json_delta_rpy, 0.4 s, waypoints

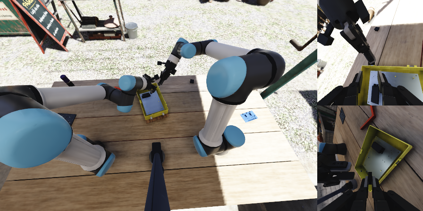R 483 -62 190, -48 51 -71, 54 -47 -70, 7. L 441 -2 214, 54 -46 -71, -84 -36 -41, 34. Camera -94 -4 847, 50 -3 -87, -6 -100 0

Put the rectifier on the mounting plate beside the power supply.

{"right": {"position": {"x": -0.1, "y": 0.8, "z": 0.8}, "rotation": {"roll": 0.4, "pitch": 0.1, "yaw": -0.2}, "grip": 0.01}, "left": {"position": {"x": 20.8, "y": -21.6, "z": -30.3}, "rotation": {"roll": -0.5, "pitch": 0.1, "yaw": 0.0}}}
